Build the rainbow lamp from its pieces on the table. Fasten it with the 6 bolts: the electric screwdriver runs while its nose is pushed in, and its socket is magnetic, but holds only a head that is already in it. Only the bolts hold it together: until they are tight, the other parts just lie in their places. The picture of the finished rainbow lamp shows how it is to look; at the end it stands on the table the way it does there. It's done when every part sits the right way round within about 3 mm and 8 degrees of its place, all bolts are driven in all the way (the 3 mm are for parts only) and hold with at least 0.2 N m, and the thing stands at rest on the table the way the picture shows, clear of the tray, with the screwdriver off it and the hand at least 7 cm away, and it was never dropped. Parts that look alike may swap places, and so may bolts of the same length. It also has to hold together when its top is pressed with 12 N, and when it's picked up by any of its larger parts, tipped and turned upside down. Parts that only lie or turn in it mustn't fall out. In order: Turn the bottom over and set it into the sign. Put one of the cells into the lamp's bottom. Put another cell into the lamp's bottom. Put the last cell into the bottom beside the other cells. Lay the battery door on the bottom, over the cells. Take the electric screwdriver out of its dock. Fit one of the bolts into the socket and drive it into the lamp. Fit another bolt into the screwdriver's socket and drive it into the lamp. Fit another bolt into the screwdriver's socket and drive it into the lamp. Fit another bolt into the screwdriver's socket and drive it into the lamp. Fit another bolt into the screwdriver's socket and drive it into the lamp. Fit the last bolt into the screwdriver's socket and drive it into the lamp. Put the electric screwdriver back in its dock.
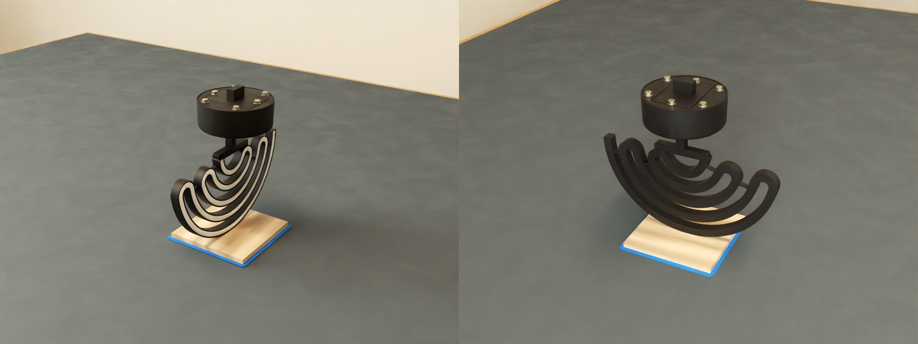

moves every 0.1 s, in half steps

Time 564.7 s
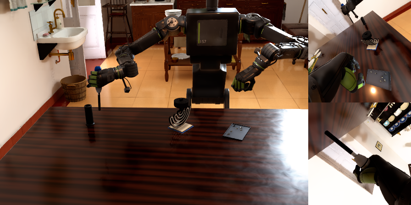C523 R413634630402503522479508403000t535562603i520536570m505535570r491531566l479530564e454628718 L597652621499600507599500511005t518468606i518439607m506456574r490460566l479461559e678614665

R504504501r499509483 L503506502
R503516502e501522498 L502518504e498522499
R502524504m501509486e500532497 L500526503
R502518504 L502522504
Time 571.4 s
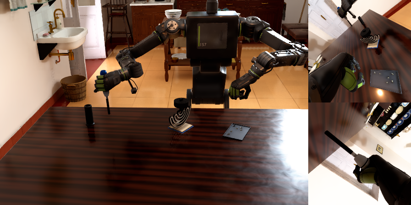C523 R423641628402516515486508401000t535562603i520536569m506535570r491531566l479530564e454634717 L590661616496600496600504502000t518465606i519442608m506456574r490460566l479461559e673622663

R585506483492484463500 L445534464467522506500i500505500
R589506484491482460500 L439538462465524508500t500499500
R590508482491480460500 L436540458464526509500t500499500i500504500
R590508482491480460500 L438540459462526510500t500499498i500503498m500500499
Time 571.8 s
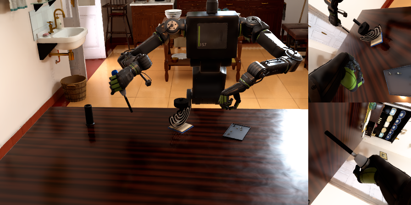C523 R442644623410544500502504400000t535562603i520536570m506535570r491531566l479530564e457637715 L576670606488595472598507482000t518462606i519446608m506456574r490460566l479461559e662628660

R590508482491482460500m499509486l500509480 L443538460463524508500t501490493i502511493m500500497r500500498l500500498
R589508481491482460500 L449536465468522507500t503481487i504518487r500500497l500500497
R589510481493480458500 L459528471474518506500t504478485i505520485m500500497
R589510481493480458500 L469522478479514505500m500500497r500500497l501500497
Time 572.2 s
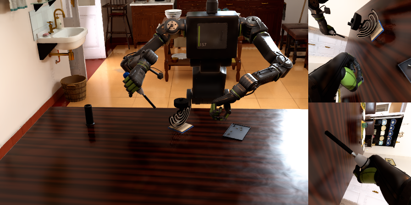C523 R462648617429569484517495402000t535562603i520536570m505535570r491531566l479530564e461642712 L564678597476585454593506464000t518460605i520450606m506456571r490460563l479461557e651635659

R589510481491480460500r500509484 L480512486485508504500t504477484i505520484m500500497r500500497
R589510481490480459500 L487506494491504503500t504476483m500500497l501499498
R589508481491480457500l499509480 Lm500500497r500500497l500500498
R589510481493480458500 L502498501m500500497l500500498
